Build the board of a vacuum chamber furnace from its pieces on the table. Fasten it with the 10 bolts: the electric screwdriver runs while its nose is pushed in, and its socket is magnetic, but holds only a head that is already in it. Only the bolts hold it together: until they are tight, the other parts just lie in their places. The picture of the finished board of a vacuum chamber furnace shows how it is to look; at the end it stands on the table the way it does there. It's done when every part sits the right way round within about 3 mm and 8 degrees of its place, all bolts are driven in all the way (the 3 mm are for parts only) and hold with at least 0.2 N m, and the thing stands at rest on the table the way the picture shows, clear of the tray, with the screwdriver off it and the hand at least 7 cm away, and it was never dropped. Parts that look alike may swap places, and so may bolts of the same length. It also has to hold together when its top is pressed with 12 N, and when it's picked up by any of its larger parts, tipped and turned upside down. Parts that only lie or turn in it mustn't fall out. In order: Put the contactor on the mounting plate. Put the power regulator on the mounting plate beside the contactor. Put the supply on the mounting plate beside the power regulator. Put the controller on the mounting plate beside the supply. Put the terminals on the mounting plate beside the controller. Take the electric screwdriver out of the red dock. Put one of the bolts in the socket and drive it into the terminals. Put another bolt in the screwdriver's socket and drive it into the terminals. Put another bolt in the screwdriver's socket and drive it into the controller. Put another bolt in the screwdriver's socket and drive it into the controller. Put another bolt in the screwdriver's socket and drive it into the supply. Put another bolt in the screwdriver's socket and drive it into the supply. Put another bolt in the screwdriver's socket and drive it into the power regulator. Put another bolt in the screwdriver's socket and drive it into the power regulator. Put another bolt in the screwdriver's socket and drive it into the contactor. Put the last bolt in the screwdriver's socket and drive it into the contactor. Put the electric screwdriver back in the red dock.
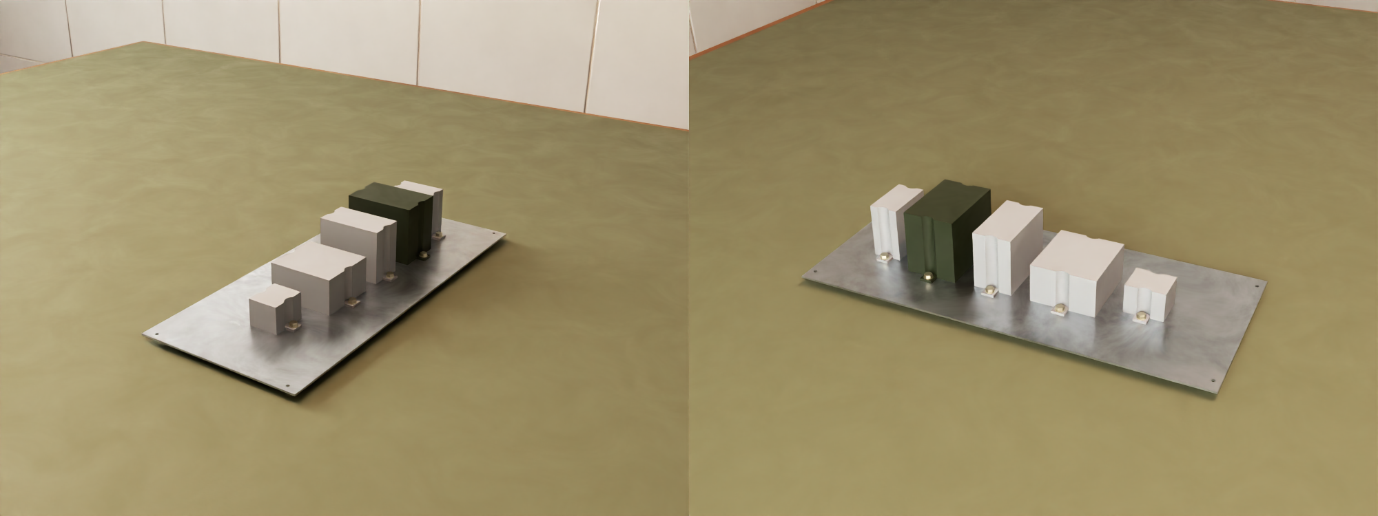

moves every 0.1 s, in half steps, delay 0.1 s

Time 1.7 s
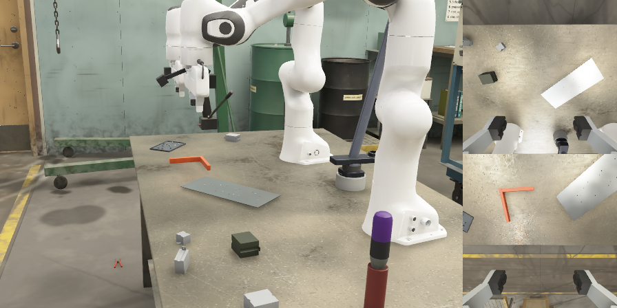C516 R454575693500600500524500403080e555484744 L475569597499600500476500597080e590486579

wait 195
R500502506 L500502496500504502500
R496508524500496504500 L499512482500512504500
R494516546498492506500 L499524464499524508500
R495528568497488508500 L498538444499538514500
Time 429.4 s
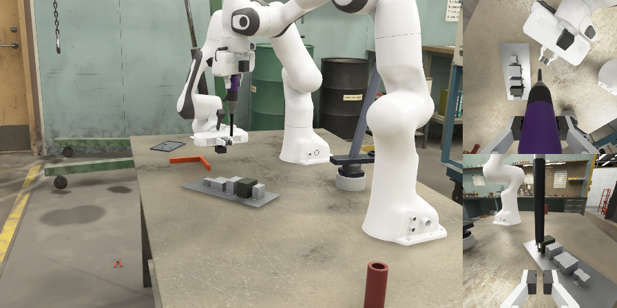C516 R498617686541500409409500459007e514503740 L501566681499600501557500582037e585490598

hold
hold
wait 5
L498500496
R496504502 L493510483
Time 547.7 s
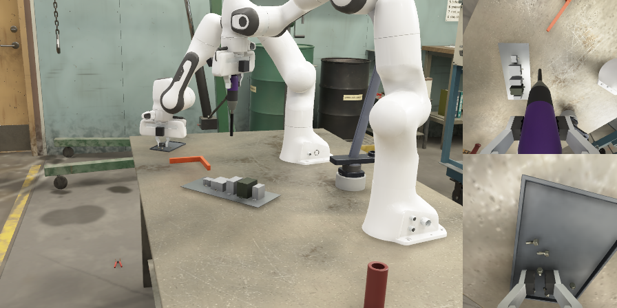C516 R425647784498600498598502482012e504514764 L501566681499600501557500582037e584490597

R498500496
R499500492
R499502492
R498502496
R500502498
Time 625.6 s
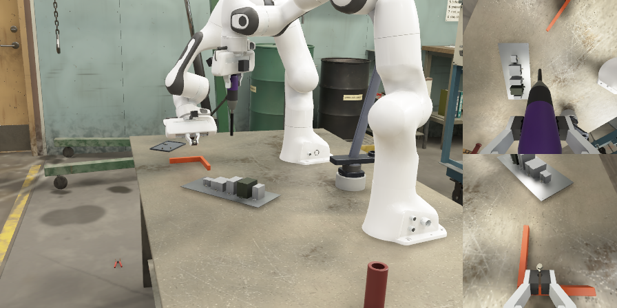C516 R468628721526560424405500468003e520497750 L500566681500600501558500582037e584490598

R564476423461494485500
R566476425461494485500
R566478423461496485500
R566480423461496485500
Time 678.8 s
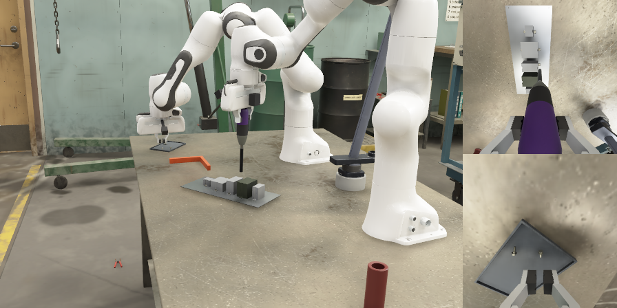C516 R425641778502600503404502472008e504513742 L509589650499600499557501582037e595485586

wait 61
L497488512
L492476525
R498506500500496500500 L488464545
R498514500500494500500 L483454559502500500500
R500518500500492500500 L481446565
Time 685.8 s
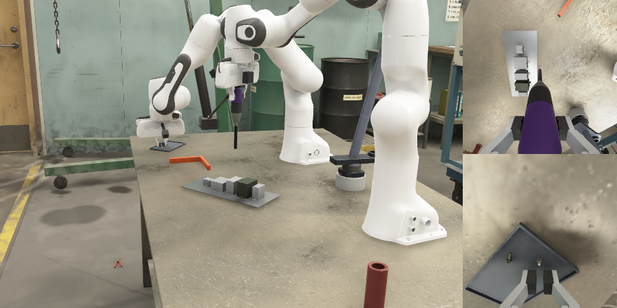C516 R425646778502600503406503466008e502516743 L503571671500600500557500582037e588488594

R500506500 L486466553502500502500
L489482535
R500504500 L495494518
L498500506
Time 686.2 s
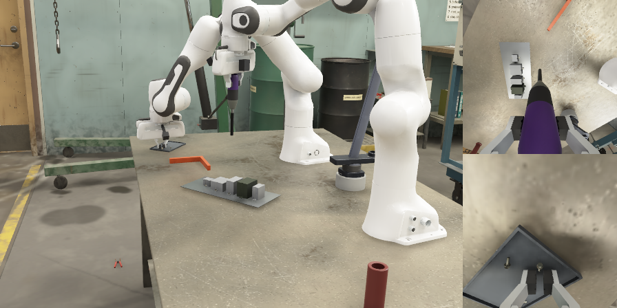C516 R425647778501600503406502466008e501516743 L501565681499600500557500582037e584490597

hold
R500500500 L500498502
hold
hold
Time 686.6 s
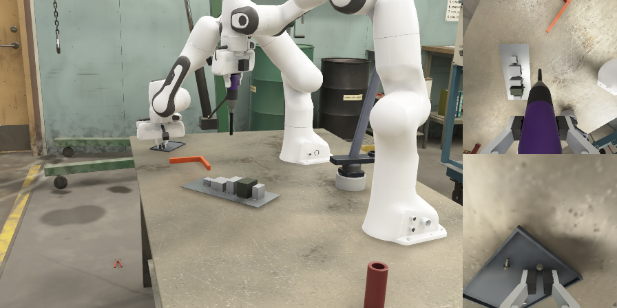C516 R425647778502600503406503466008e501516743 L500565682499600501557500582037e584490598

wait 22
R500500500500500500503
R500500500500500500503
R500500500500500500503
R500500500500500500495
hold
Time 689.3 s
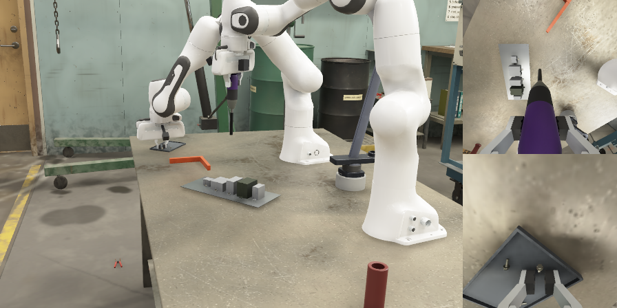C516 R425647778502600503406503466011e501516743 L500565682499600501557500582037e584490598

hold
hold
hold
hold
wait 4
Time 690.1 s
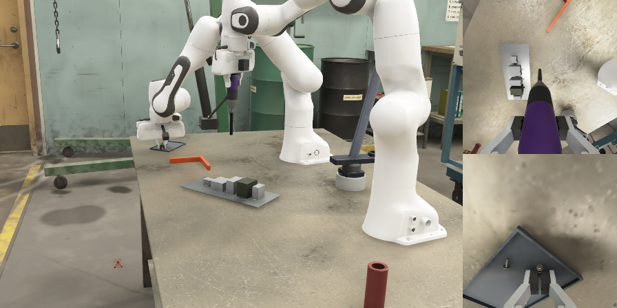C516 R425647778502600503406503466003e501516743 L500565682499600501557500582037e584490598

hold
hold
hold
hold
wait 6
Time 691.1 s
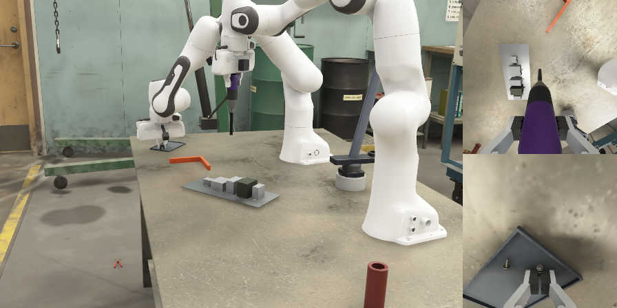C516 R425647778502600503406503466003e501516743 L500565682499600501557500582037e584490598

hold
hold
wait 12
R502498500
R502490500
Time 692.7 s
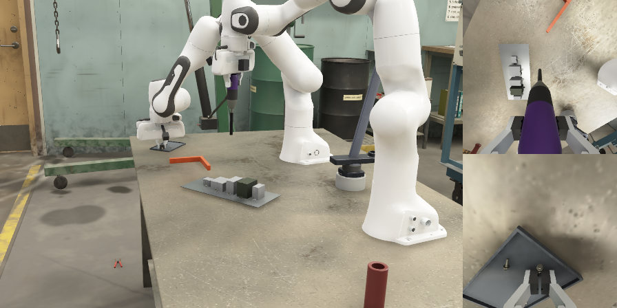C516 R425647778502600503406503466003e501516743 L500565682499600501557500582037e584490598

R504480494498500500500
R513472483492500497500
R527472466485500493500
R540474447475500490500
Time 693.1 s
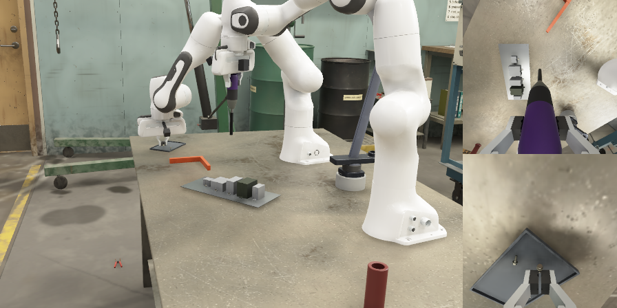C516 R429642772505600495406503466003e505511744 L500565682499600501557500582037e584490598

R552476430467498489500
R558478422465498487500
R560480421463498485500
R562480421461500485500
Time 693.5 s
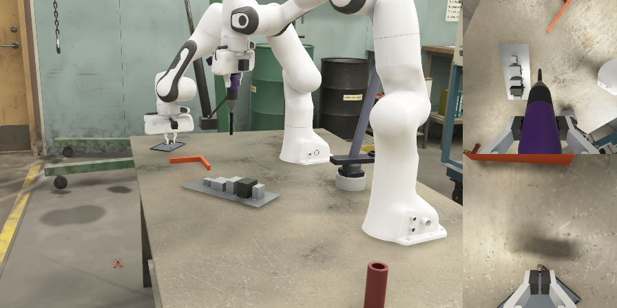C516 R440637758512596473407502464003e512504747 L500565682499600501557500582037e584490598

R564480423461500485500
R565478419461498485500
R565478419461498485500
R565476419461498485500
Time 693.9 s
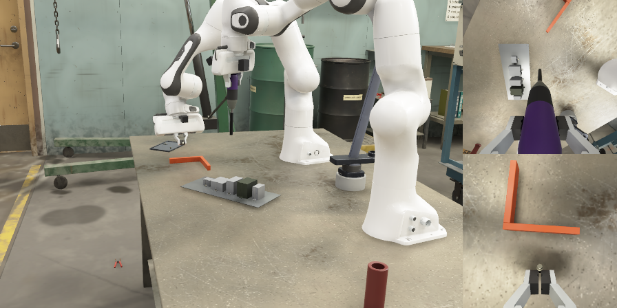C516 R454633740521583448407501463003e518499749 L500565682499600501557500582037e584490598

R564476421461498485500
R562476421461498485500
R562478421461500483500
R562478423461500483500
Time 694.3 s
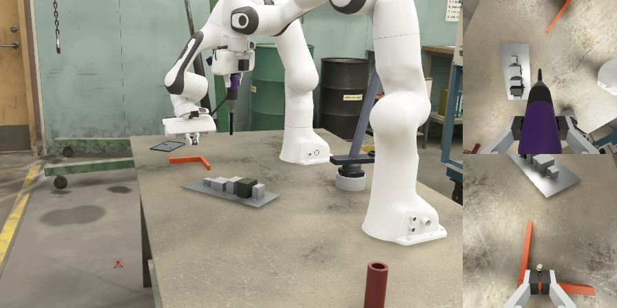C516 R467628723530563428407501462003e520497750 L500565682499600501557500582037e584490598

R562478425461498483500
R562478425461498485500
R564478423463498485500
R562480423463498483500
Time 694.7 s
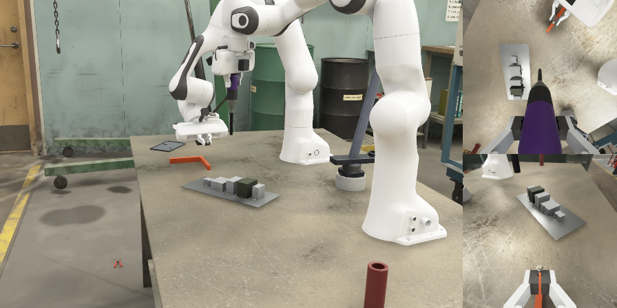C516 R481623706536538415408500461003e519498749 L500565682499600501557500582037e584490598

R564480423461498483500
R562480425463498483500
R558482428467498485500
R549486436473500488500
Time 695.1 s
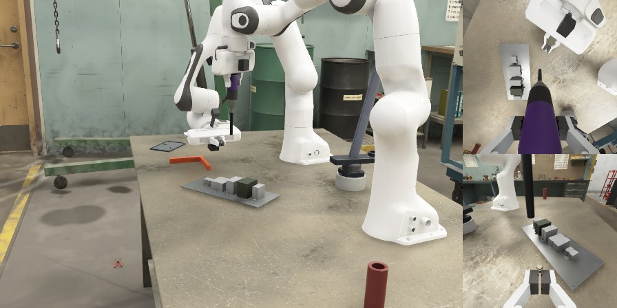C516 R494619690541510409409500459003e515502747 L500565682499600501557500582037e584490598

R538490449481500490500
R525494464488500495500
R514498477
hold
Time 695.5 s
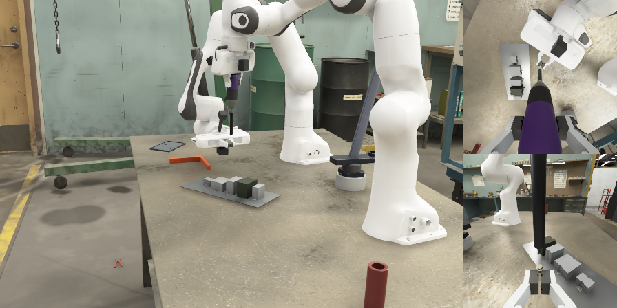C516 R500617681541500409409500459003e513504745 L500565682499600501557500582037e584490598

R500500498
hold
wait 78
L500502498
L498508498
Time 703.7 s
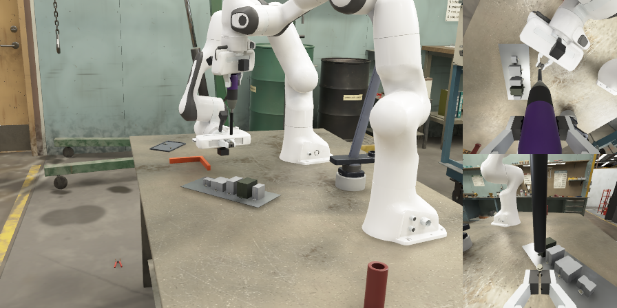C516 R500617681541500409409500459003e513504745 L500566681499600501557500582037e584490598

L498514498
L498516496
L498516496
L496514498
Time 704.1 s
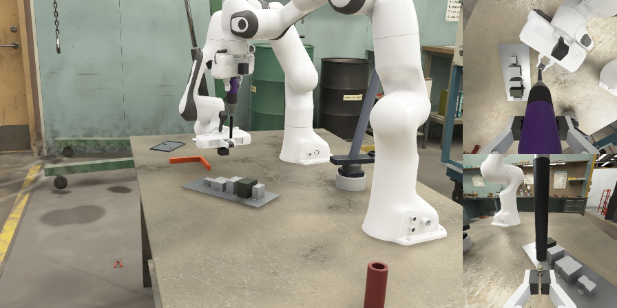C516 R500617681541500409409500459003e513504745 L500569681499600501557500582037e583491598

L496510500
L498508500
L500508500
hold
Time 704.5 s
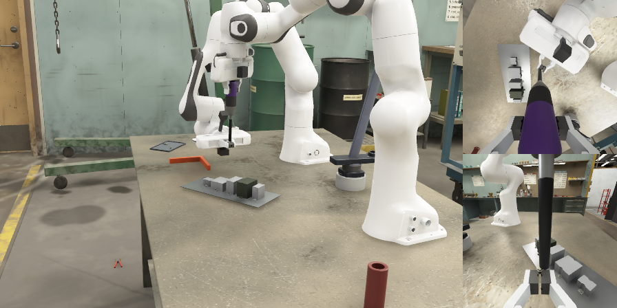C516 R500617681541500409409500459003e512504745 L499572681499600501557500582037e582491598

L500504500
L502504498
L502504496
L502502496
L500500496
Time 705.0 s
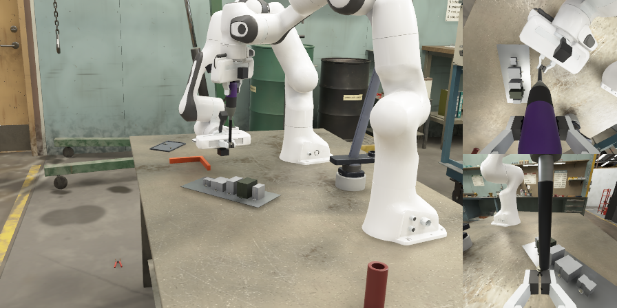C516 R500617681541500409409500459003e512504745 L500572680498600501557500582037e583491598

L500494498
L500490500
L502482504
L504480506
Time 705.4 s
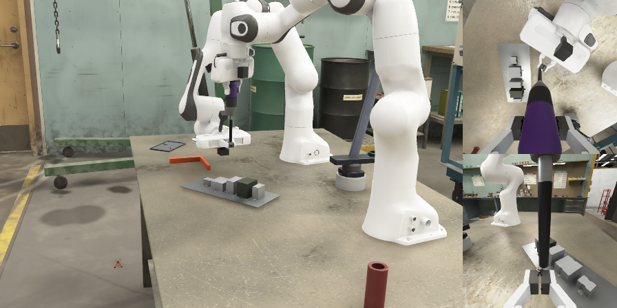C516 R500617681541500409409500459003e513503745 L500570680499600500557500582037e583491598

L504482506
R500500500 L502488504
hold
hold
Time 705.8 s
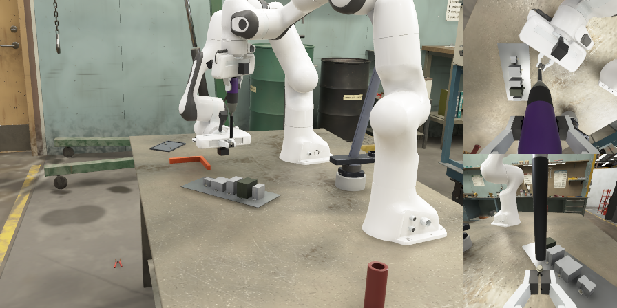C516 R500617681541500409409500459003e513504745 L500568681499600501557500582037e583491598

hold
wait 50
L500504500
L500510500
L502514500
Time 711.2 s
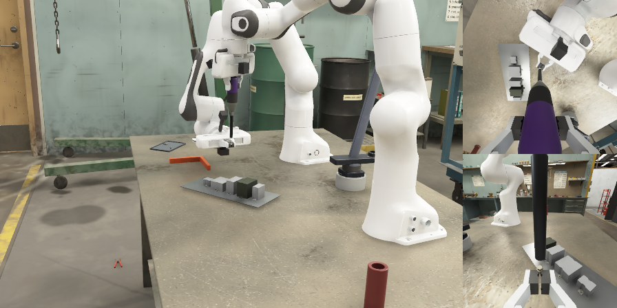C516 R500617681541500409409500459003e513504745 L500569681499600501557500582037e583491598

L500512500
L500510500
L500510498
L500508498
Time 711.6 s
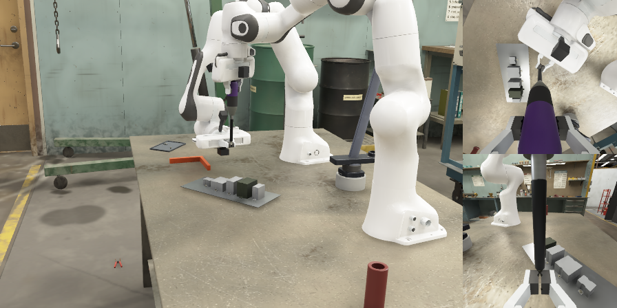C516 R500617681540500409409500460003e513504745 L500572681499600501557500582037e583491598

L500512498
L500512500
L500510498
hold
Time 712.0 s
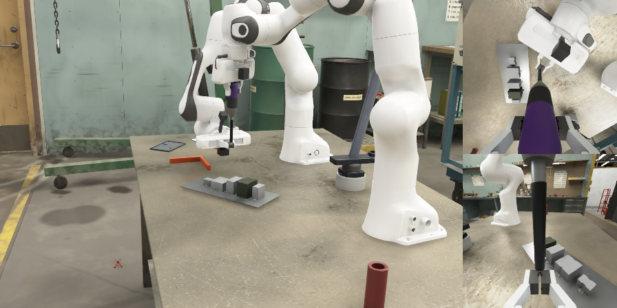C516 R500617681540500409409500460003e512504745 L500573681499600501557500582037e583491598

L500508498
hold
L502506500498500500500
L500500500
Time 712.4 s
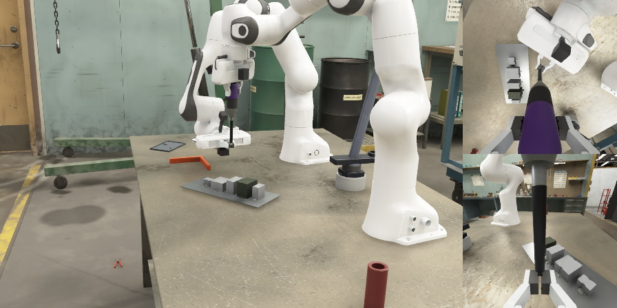C516 R500617681540500409409500460003e512504745 L500573681499600501557500582037e583491598

L500498500
L500498500
hold
hold
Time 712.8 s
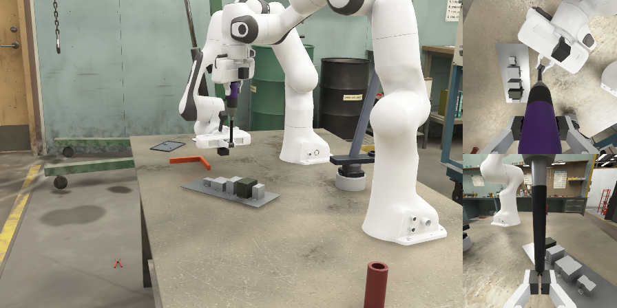C516 R500617681540500409409500460003e513504745 L500572681499600501557500582037e583491598

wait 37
R500500500500500500506
hold
hold
R500498500
hold
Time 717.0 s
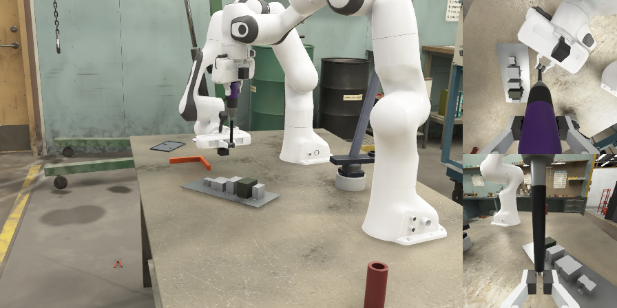C516 R500617681540500409409500460008e513504745 L500572681499600501557500582037e583491598

R497498508 L500490498
R493498517 L500480498
R488498525 L500470500
R490500525 L502468502
R493500515 L500478502
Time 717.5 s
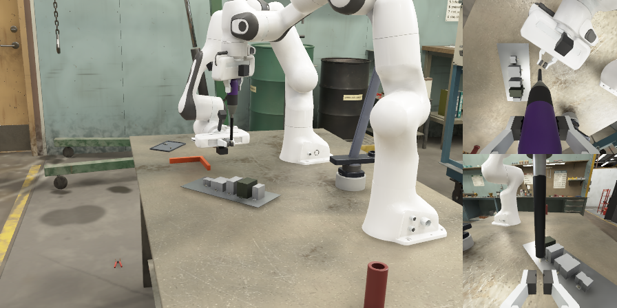C516 R498617685540500409409500460008e513503747 L501568681499600500557500582037e584490597

L500490502
hold
hold
hold
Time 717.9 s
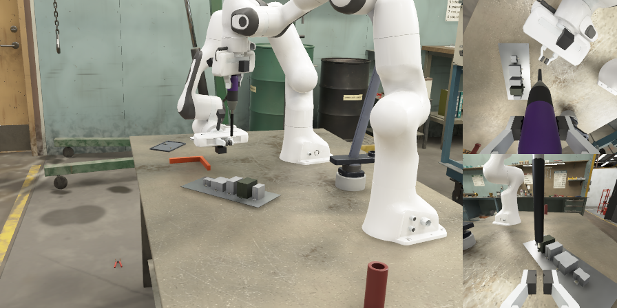C516 R498617686540500409409500460008e512504747 L501566681499600500557500582037e584490597

hold
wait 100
R498502502 L501496490
R496506502502500500500 L504490470
R497510490508500503493 L506484444
